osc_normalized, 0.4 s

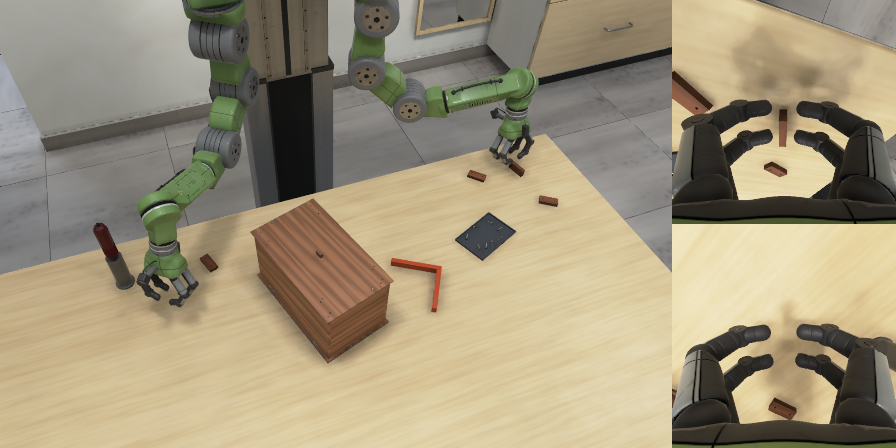R 460 -468 829, 20 -15 -97, -64 -77 -1, 25, tips 18 -20 131, 18 20 130, -18 20 131, -18 -20 130. L 276 588 787, 17 4 -98, -23 97 0, 24, tips 18 20 130, 18 -20 131, -18 -20 131, -18 20 131. Base. Camera 1302 -356 1988, -61 22 -76, 34 94 0

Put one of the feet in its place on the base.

[0.000, 0.000, 0.000, 0.000, 0.000, 0.000, 0.61, 0.000, 0.000, 0.000, 0.000, 0.000, 0.000, 0.000, 0.000, 0.000, 0.000, 0.000, 0.000, -0.007, -0.004, -0.110, 0.013, -0.001, 0.002, 0.63, 0.000, 0.000, 0.000, 0.000, 0.000, 0.000, 0.000, 0.000, 0.000, 0.000, 0.000, 0.000, 0.000, 0.000, 0.000]
